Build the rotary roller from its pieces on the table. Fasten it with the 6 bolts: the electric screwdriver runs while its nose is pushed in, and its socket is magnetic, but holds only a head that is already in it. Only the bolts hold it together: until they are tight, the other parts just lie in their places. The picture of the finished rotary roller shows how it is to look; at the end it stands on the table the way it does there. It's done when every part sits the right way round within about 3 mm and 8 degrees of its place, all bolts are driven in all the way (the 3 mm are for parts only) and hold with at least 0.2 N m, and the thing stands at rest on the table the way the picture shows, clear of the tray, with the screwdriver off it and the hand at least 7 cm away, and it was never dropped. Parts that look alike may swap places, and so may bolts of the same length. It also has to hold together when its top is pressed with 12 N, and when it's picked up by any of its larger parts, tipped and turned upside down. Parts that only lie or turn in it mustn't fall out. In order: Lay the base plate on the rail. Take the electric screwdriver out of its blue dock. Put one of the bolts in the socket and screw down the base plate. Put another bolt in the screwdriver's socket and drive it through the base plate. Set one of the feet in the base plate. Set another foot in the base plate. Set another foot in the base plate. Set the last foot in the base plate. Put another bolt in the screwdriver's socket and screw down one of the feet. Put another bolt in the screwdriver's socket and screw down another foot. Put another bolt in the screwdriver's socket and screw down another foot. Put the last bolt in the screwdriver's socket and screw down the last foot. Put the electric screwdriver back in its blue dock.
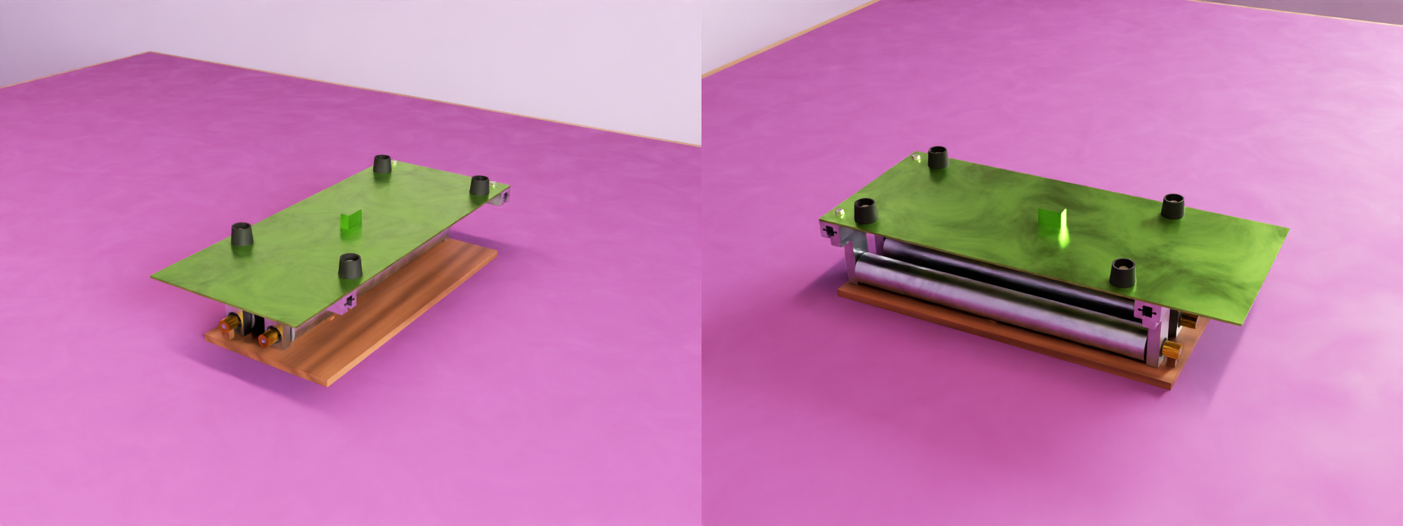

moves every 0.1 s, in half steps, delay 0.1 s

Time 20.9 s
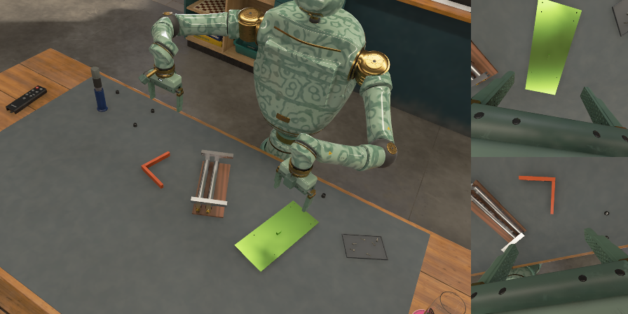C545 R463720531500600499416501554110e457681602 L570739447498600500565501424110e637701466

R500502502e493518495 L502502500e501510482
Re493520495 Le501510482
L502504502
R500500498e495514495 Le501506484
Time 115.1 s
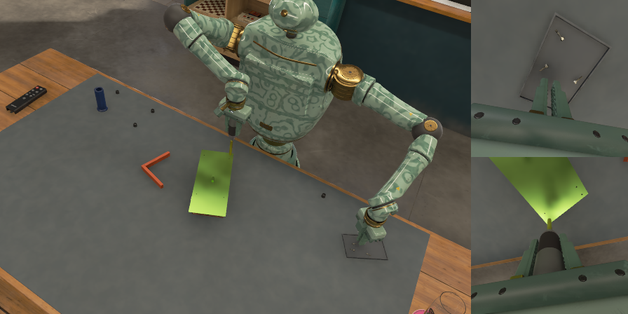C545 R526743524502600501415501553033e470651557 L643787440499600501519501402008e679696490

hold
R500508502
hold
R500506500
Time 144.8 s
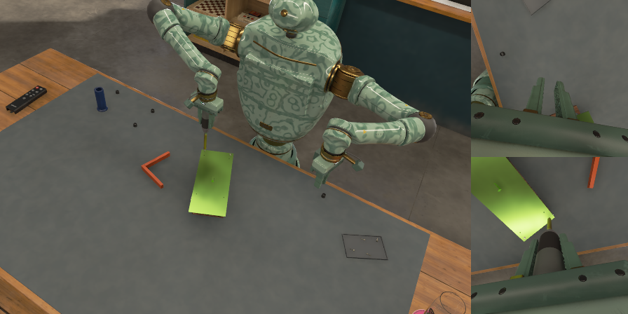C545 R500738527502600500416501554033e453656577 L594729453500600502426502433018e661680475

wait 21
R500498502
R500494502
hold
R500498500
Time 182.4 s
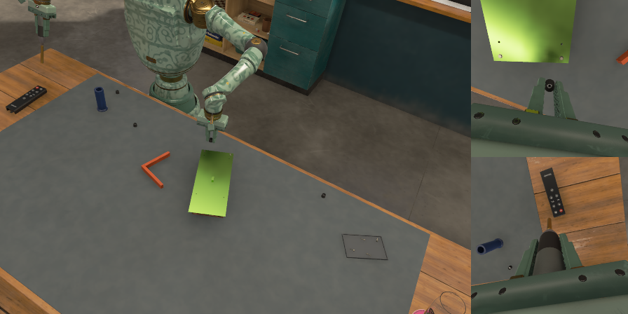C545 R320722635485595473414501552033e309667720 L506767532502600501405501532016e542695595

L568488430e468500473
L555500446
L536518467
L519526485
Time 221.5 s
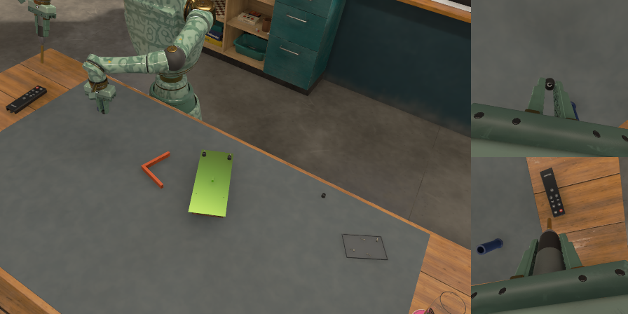C545 R320722635485595473414501552033e309668720 L391764564502600501404502529015e462701578

L487486496
hold
hold
hold
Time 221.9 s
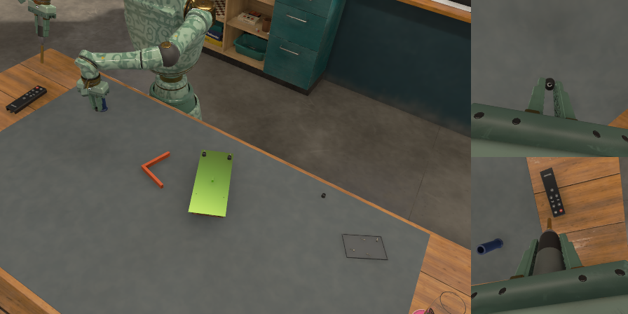C545 R320722635485595473414501552033e309668720 L387760562502600501404501529015e458699579

hold
B500502500
B501508500
B503516500
B505525499
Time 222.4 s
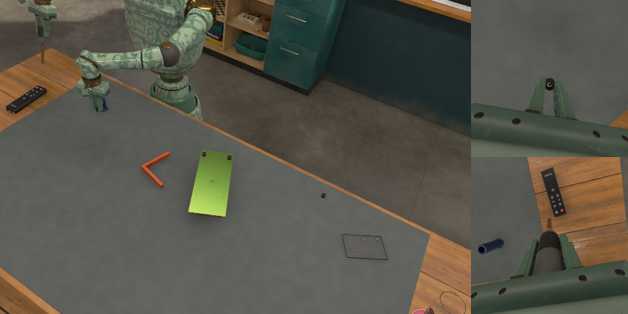C545 R321722634485595473414502552033e310668720 L388760561502600500404502529015e459699578

B506533499
B507540499
B507546499
B508551499
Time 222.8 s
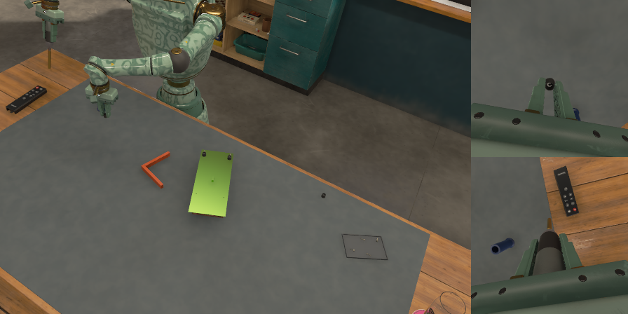C545 R332722625485595473415501552033e320668711 L399760552502600501405501530015e468699570

B510557499
B511563499
B512567498
B512569498
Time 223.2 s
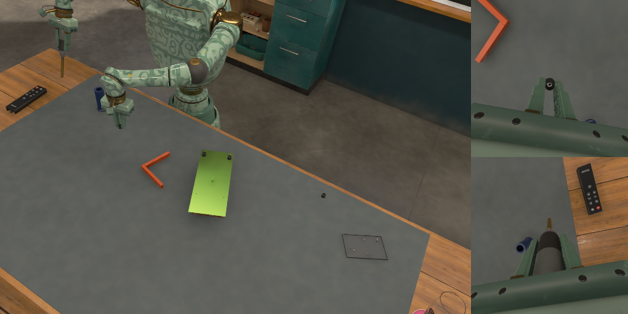C545 R351722609485595473415501552033e338668697 L418760536502600501405501530015e486699555

B512572498
B512573499
B513574499
B513573499
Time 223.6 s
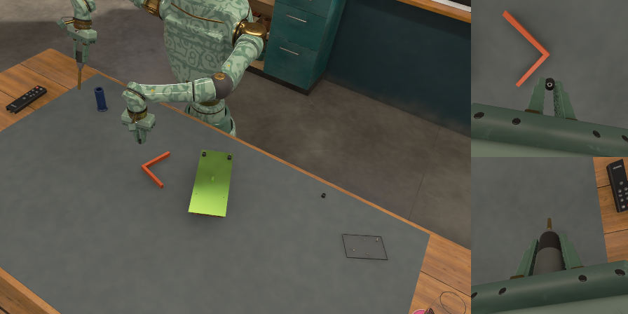C545 R374722590485595474415501553033e361668678 L441760517502600501405501530015e509699535

B512572498
B512569498
B511566499
B511562499
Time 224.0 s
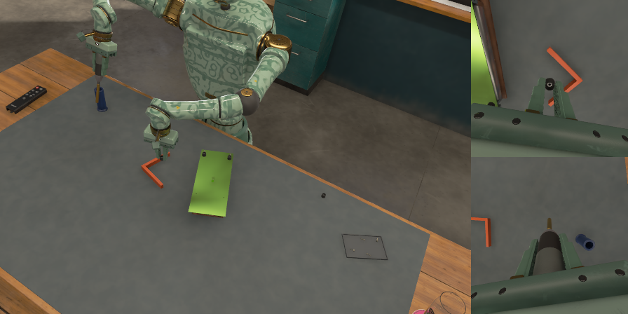C545 R397722571485595474415501553033e384668659 L463760497501600501405501531015e531699515

B510558499
B509552499
B508546499
B507539499
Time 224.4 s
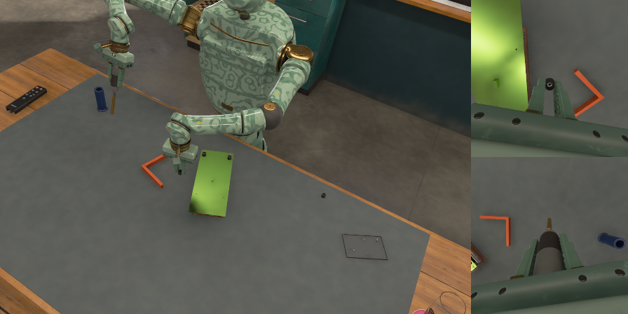C545 R415722556485595474415501553033e403668643 L480760482501600501405501531015e549699499

B505532499
L500498502 B504524499
B503516500
B501508500
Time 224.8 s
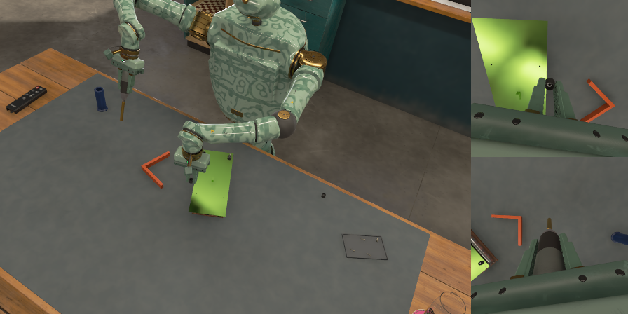C545 R424722548485595474416501554033e414668634 L489760474501600501405501531015e560699490

hold
hold
hold
hold
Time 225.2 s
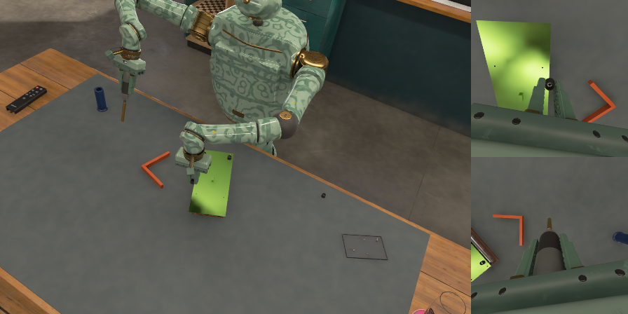C545 R425722547485595474416501554033e415668633 L490760473502600500405501531015e561699489

hold
hold
hold
hold
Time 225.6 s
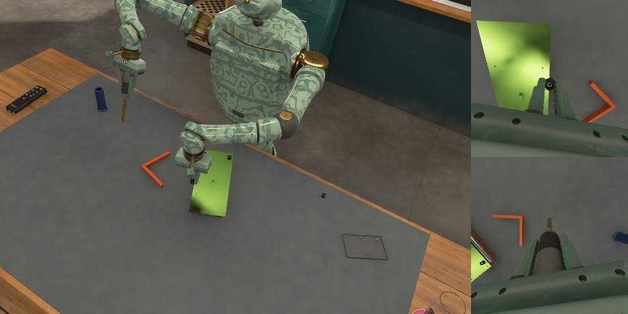C545 R425722547485595474416501554033e415668633 L490760473502600501405501531015e561699489

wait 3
L505506495
L515518482
L518530477
L513536484498500500500
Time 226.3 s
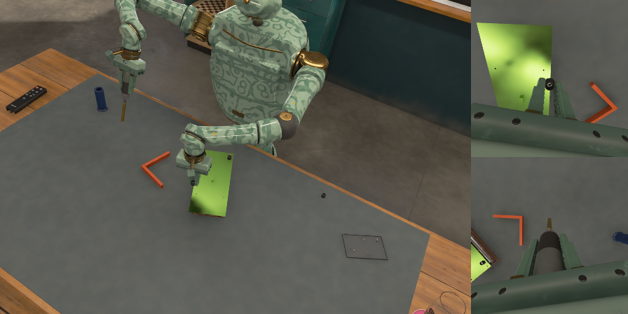C545 R425722547485595474416501554033e415668633 L491762472502600501405501531015e562700488

L505532493
hold
hold
hold
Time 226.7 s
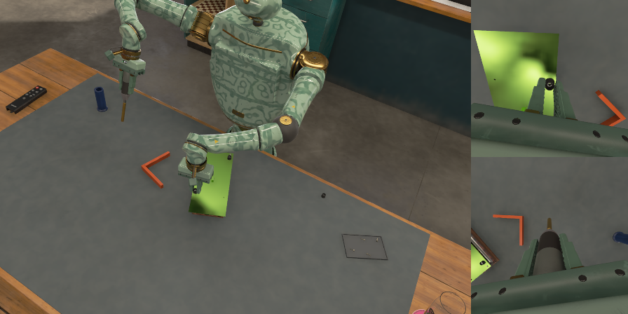C545 R425722547485595474416501554033e415668633 L493768469502600500405502531015e562703489

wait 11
L502502502
L502506502
L501508504
L501508504
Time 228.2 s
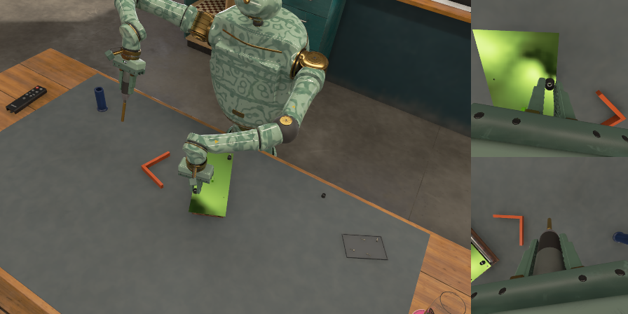C545 R425722547485595474416501554033e415668633 L493769469502600500405502531015e563704489

L503508507
L503508507
L503506505
L503506505
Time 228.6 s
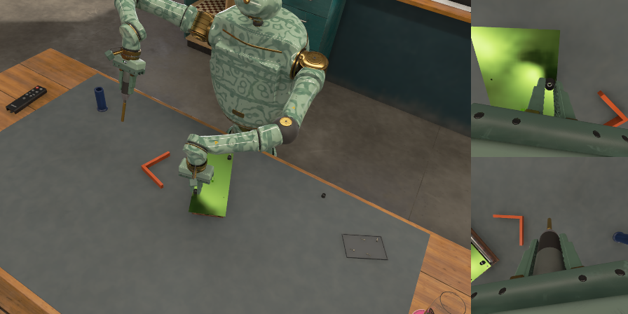C545 R425722547485595474416501554033e415668633 L493770470502600500405502531015e563705489

L503508505
L501510504
L500508502
L500508502
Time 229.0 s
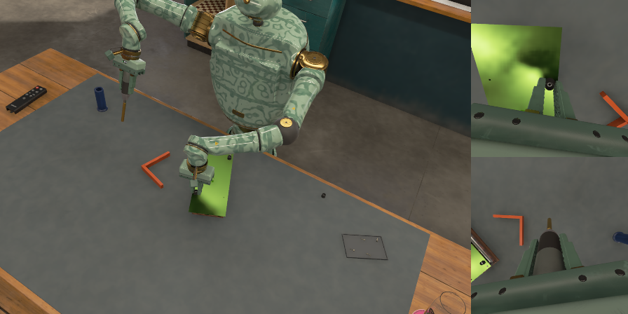C545 R425722547485595474416501554033e415668633 L493772471502600500405502531015e563706489

L500508500
L502498500
hold
hold
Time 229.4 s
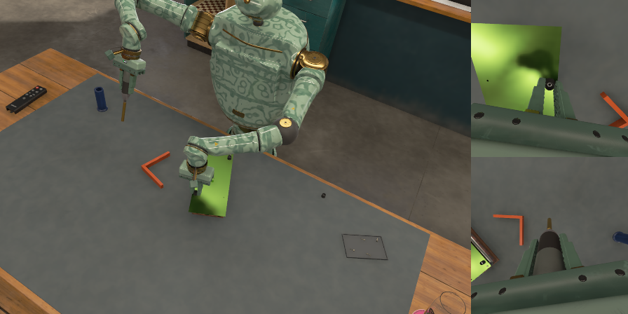C545 R425722547485595474416501554033e415668633 L493773471502600500405502532015e563706489

hold
hold
hold
hold
L500498502500500500514
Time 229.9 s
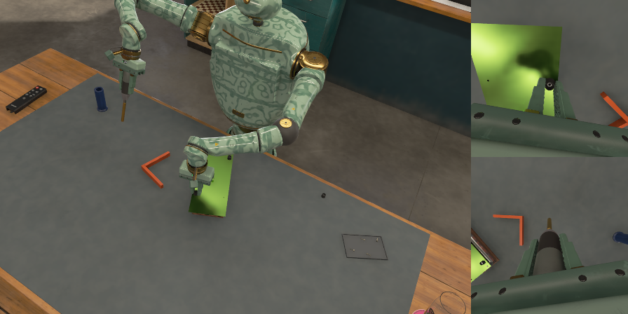C545 R425722547485595474416501554033e415668633 L493773471502600500405502531015e563706489

hold
hold
L502500500
hold
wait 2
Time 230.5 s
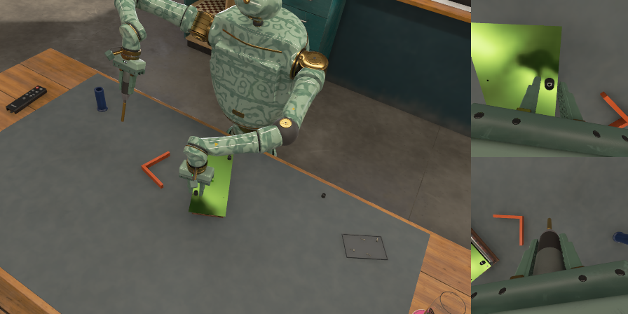C545 R425722547485595474416501554033e415668633 L493773471502600500405502531029e563706489

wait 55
L502494500
L502482500
L512472500
L536474502
L566486503500500500503
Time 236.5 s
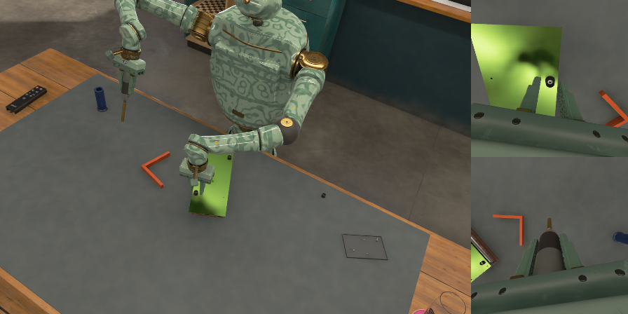C545 R425722547485595474416501554033e415668633 L494770471502600500405502531029e564704488

L591500501
L605508501
L613510500
L616510499
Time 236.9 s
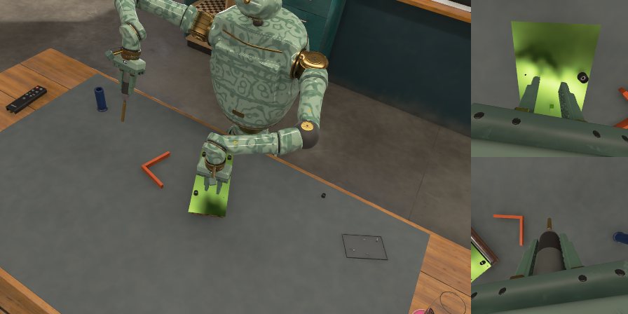C545 R425722547485595474416501554033e415668633 L511769471501600499405502531032e582703483

L616510499
L611510500502500498500
L609506502
L609504503
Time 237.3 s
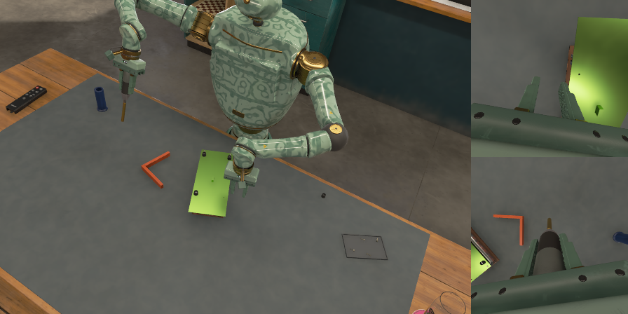C545 R425722547485595474416501554033e415668633 L534771471501600499405502531032e605703484

L611504504
L613504504
L611506504
L607508505
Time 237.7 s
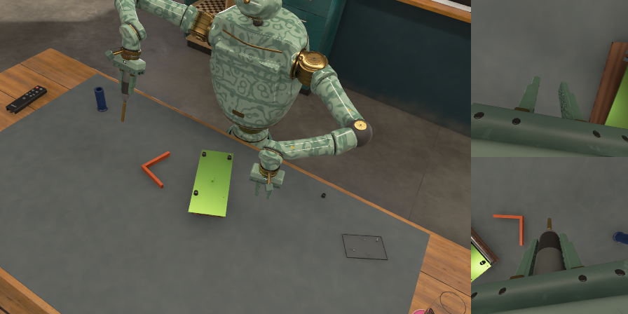C545 R425722547485595474416501554033e415668633 L556772471501600499405502532032e626702490

L606508507
L608510511
L611510516
L612510522502500500500
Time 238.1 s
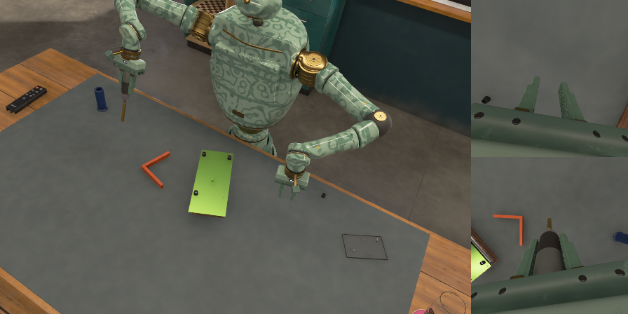C545 R425722547485595474416501554033e415668633 L578774473502600500405502532032e643699501

L613512530
L607512540
L597508552
L586508557
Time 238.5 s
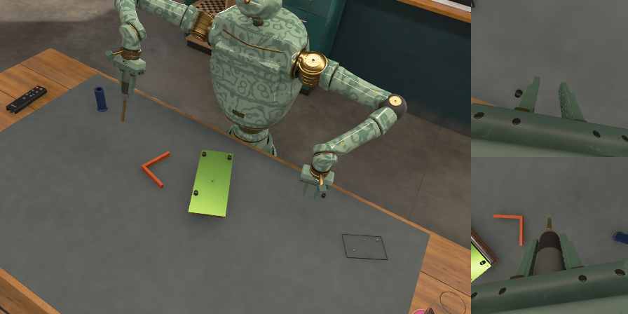C545 R425722547485595474416501554033e415668633 L601777479501600500405501532032e658692516

L569512552e530474564
L550520539
L530532525
L516534513
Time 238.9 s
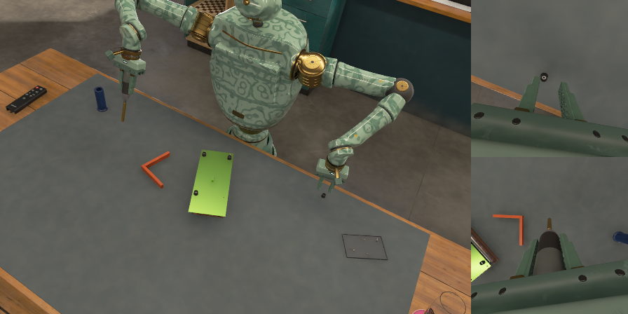C545 R425722548485595474416501554033e415669633 L616779489502600500405501532032e665686530

L505522507
hold
hold
L500498500
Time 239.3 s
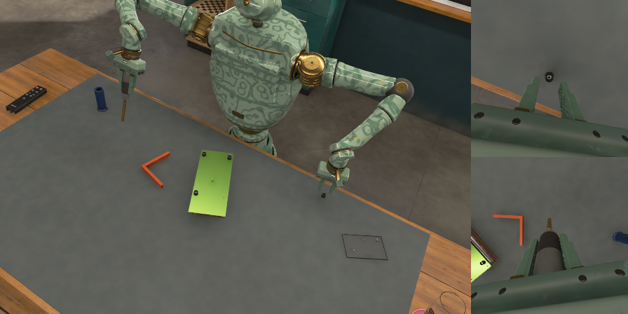C545 R425722547485595474416501554033e415669633 L618784491502600501405501532032e664686529

hold
hold
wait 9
L500514500
L500530498
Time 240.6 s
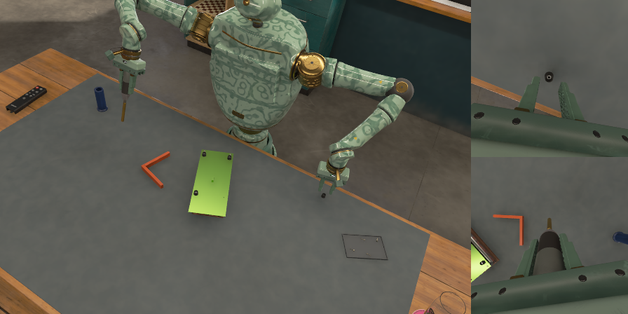C545 R425722547485595474416501554033e415669633 L618784491502600501405501532032e664686529

L500534498
L500526498
L500514500
hold
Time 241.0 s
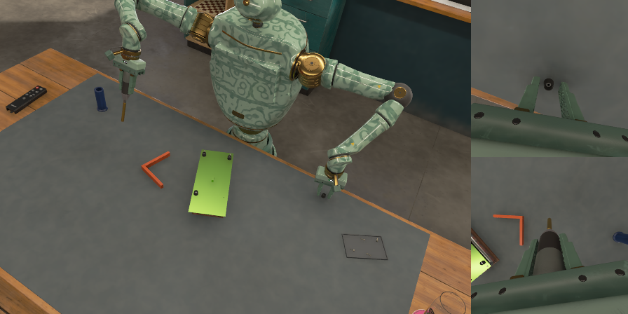C545 R425722547485595474416501554033e415669633 L618791490502600501405501532032e663688525

L502500500
hold
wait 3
L500500500500500500496
hold
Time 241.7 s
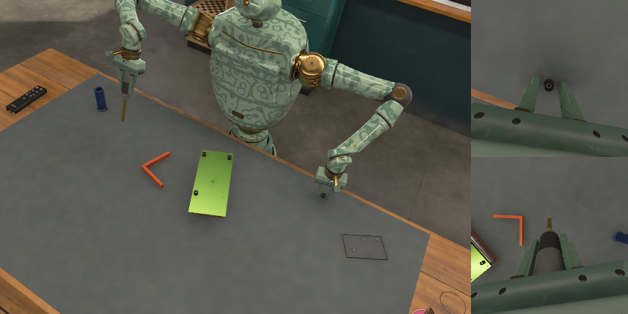C545 R425722547485595474416501554033e415669633 L618791490502600501405501532031e663689525

L500498500500500500496
hold
L500500502500500500496
L500500502
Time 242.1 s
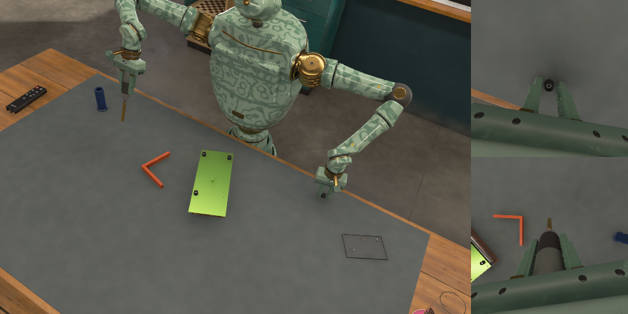C545 R425722547485595474416501554033e415669633 L618791490502600501405502532020e663689525

L500500500500500500496
hold
L502500500500500500496
hold
hold
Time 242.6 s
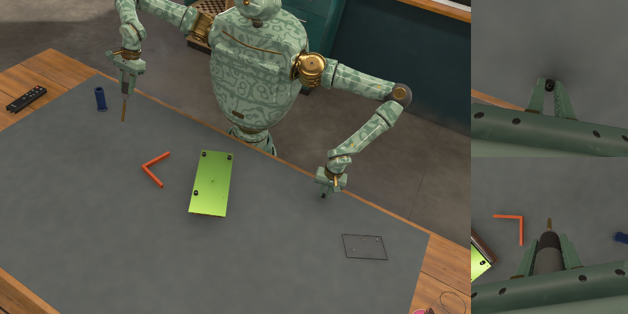C545 R425722547485595474416501554033e415669633 L618791490502600501405502532016e663689525

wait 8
L500496502
L500484502
L496472497
L479468480
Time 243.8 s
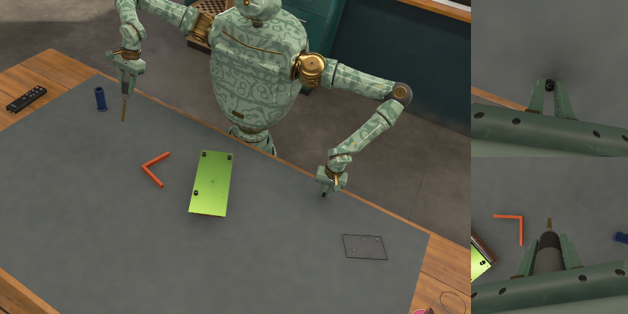C545 R425722547485595474416501554033e415669633 L618789490502600501405502532016e663688526

L455470462
L432474444
L417478438
L407478448
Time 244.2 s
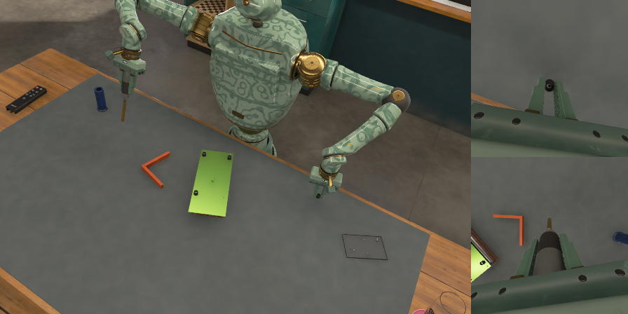C545 R425722547485595474416501554033e415669633 L607783481502600501405501532016e660690521

L403476462
L402474470
L399476475
L400480482e433520440
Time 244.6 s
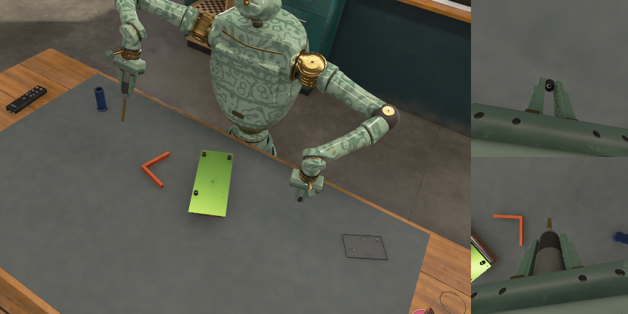C545 R425722547485595474416501554033e415669633 L587778473502600501405502531016e650698507

L399480488
L400478490
L398476492
L396472491
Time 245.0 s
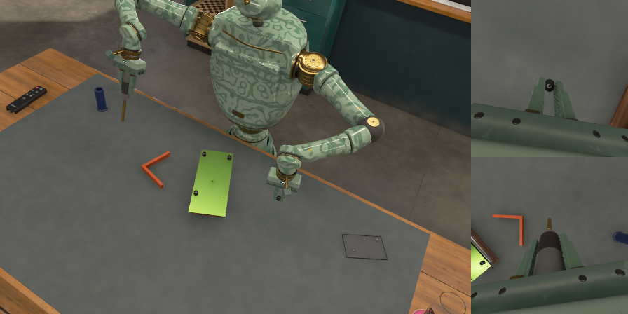C545 R425722547485595474416501554033e415668633 L566774470502600501405502531016e635702495

L395472495
L395472495
L393474495
L391474495
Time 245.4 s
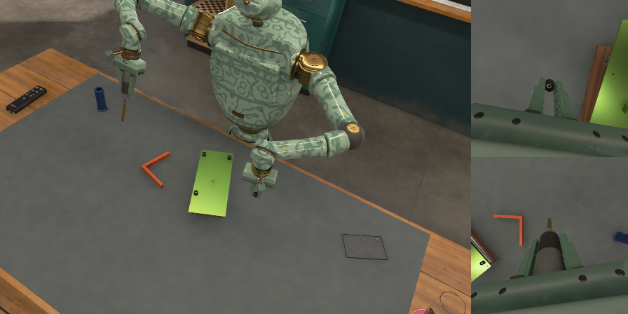C545 R425722547485595474416501554033e415668633 L544768469502600501405502531016e617704486

L395478495
L406482493
L422492493
L450510494
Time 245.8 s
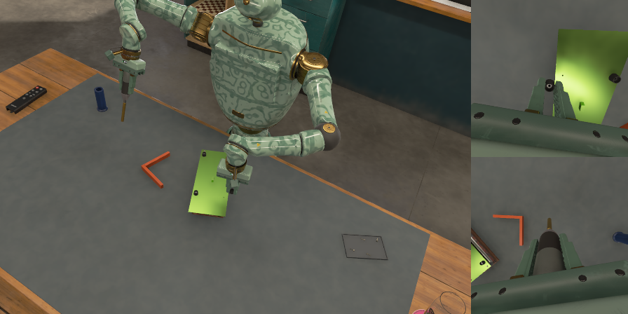C545 R425722547485595474416501554033e415668633 L523764468502600501405502531016e596703482

L472524497
L490520498
hold
hold
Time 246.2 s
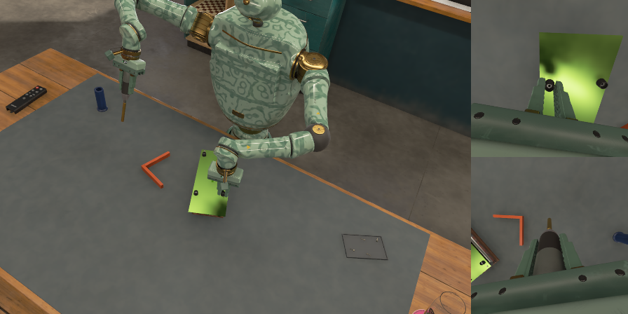C545 R425722547485595474416501554033e415668633 L517768467502600501405502531016e588705483

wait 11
L502500502
L504504503
L504508503
L503508505
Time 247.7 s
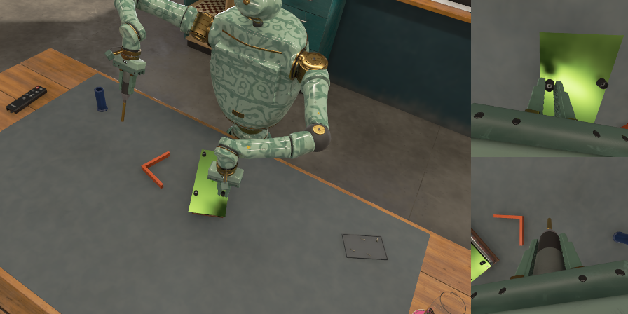C545 R425722547485595474416501554033e415668633 L518768467502600501405501531016e588705483

L503508505
L504508503
L504508503
L503506505
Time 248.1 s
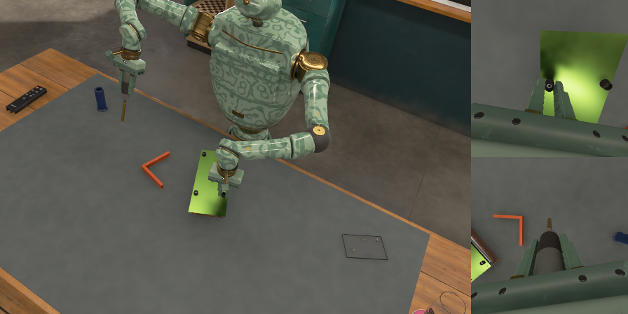C545 R425722547485595474416501554033e415668633 L518770468502600501405501531016e589706483

L501508504
L501508504
L499508504
L500508502
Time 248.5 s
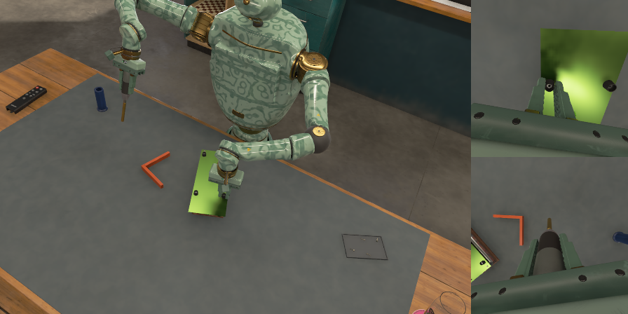C545 R425722547485595474416501554033e415668633 L518772468502600501405501531016e589707483

L500508502
L502508502
L502498500
hold
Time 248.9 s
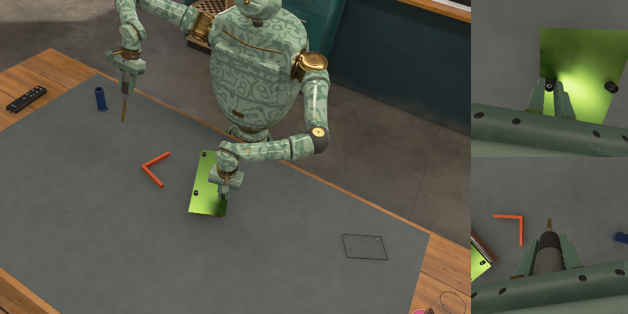C545 R425722547485595474416501554033e415668633 L518773468502600501405501531016e589708483

hold
hold
hold
hold
hold
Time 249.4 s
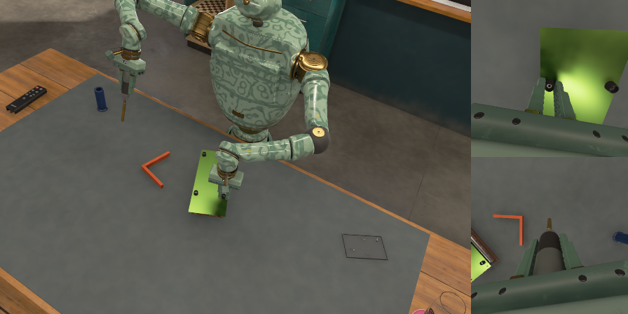C545 R425722547485595474416501554033e415668633 L518773468502600501405501531016e589708483

L500500502500500500514
hold
hold
L502498500
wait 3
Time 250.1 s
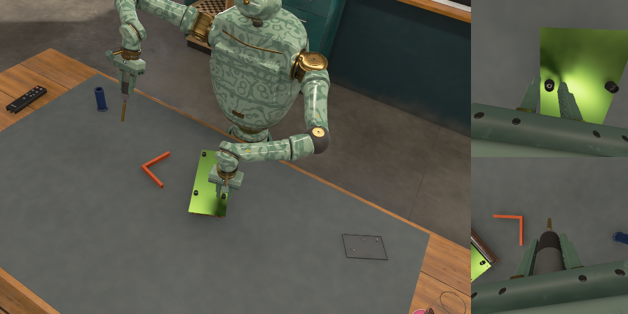C545 R425722547485595474416501554033e415668633 L518773468502600501405501531030e589708483

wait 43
L502490500
L502478500
L512470498500506500500
L529472495500518500481
L555478489500536500500
